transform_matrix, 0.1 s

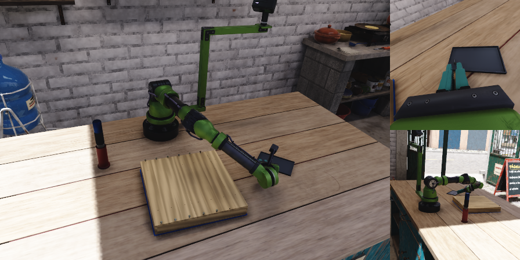R 400 302 34, -74 51 -45, 57 82 0, 11. Camera 1088 -319 751, -76 35 -55, 39 92 5
matrix: -0.365 0.571 -0.736 0.400 0.257 0.821 0.510 0.302 0.895 -0.003 -0.446 0.034; gripper: 0.011

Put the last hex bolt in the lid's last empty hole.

matrix: -0.361 0.585 -0.727 0.377 0.263 0.811 0.522 0.317 0.895 -0.003 -0.446 0.033
